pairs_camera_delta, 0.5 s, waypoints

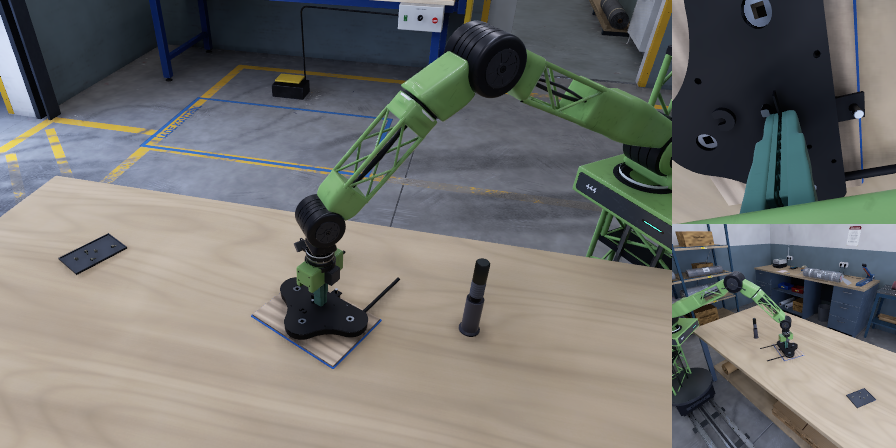R -36 191 1269, -1 82 58, 62 -45 65, 1. Base. Camera 923, 0 -81 -59

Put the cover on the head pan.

position x=+1 y=+2 z=+1 grip=-1 | base forward=+0 left=+0 turn_left=+0.0
